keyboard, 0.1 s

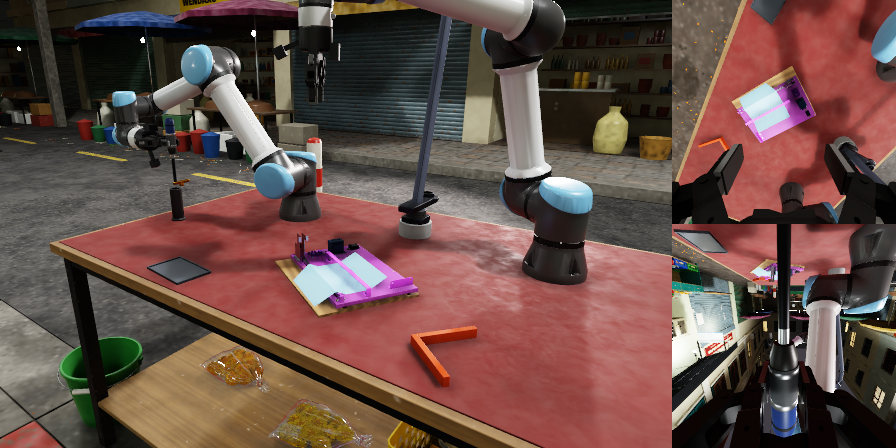R -552 218 1538, 81 0 -59, 59 0 81, 29. L -47 53 1099, -1 100 -1, 10 1 99, 85. Camera 482, 0 31 95, 100 0 0

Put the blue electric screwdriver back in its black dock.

R> a1 f3 s1 x29
